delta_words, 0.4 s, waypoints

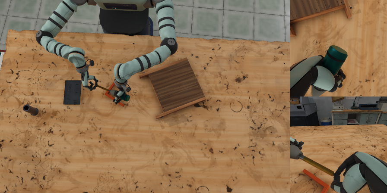R -257 1345 406, 65 74 -14, -43 21 -88, 0, tips 15 32 90, 16 43 92, 6 37 58. L -149 1314 310, -55 43 -72, -38 -89 -25, 0, tips 14 -44 99, 19 -44 104, 4 -34 99. Base. Camera 1466, 1 97 25, 100 -1 0

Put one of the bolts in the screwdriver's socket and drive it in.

R up 2 near 1 tipaway 3 ccw 1 tipleft 7t501502499i500498499m500500500 L up 1 tipaway 0t512484490i497517491m500500499
